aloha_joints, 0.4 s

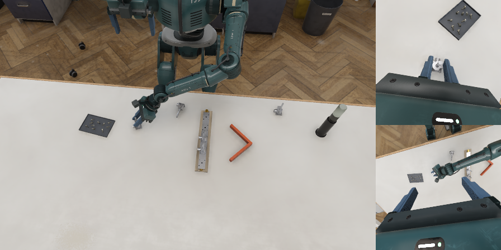R joints 128 26 -84 82 -57 115 -114, 402 -110 483, -1 0 -100, 0 100 0, 110. L joints 76 2 -104 74 70 -31 14, 496 -178 47, 25 -62 -75, -93 -38 0, 26. Torso joints 359. Base. Camera 1078 169 1035, -51 -9 -86, -12 99 -3
[1.334, 0.034, -1.823, 1.293, 1.225, -0.543, 0.245, 0.24, 2.231, 0.447, -1.461, 1.423, -0.990, 2.013, -1.995, 1.00, 0.359, 0.000, 0.000, 0.000]

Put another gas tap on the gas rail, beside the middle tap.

[1.332, 0.030, -1.823, 1.288, 1.224, -0.541, 0.244, 0.00, 2.231, 0.448, -1.461, 1.423, -0.990, 2.013, -1.995, 1.00, 0.359, 0.000, 0.000, 0.000]
